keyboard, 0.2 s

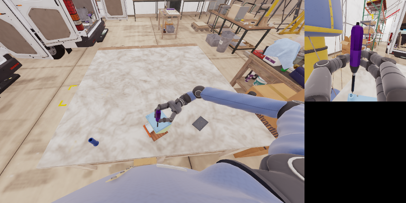R 42 575 328, -80 1 -60, -60 -2 80, 23, tips 0 -24 176, 15 22 177, -15 22 178. Base. Head -4 51. Camera 951, 0 78 62, 100 0 0

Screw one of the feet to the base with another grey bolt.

> f10 s2 k1 x15
